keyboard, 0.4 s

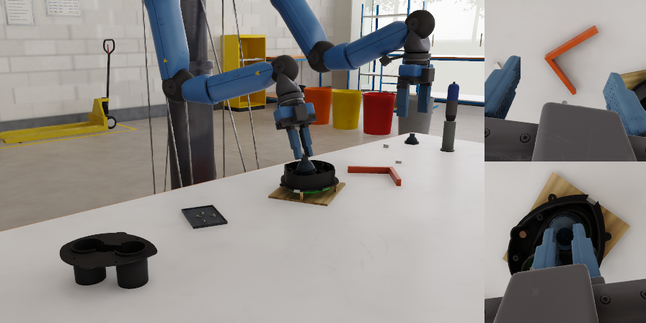R 151 278 1137, 20 92 -35, -94 8 -32, 18. L 462 188 1250, 0 100 0, -77 0 -64, 94. Base. Camera 389, 0 25 97, 100 1 0

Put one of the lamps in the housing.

R> a3 f1 s1 x18
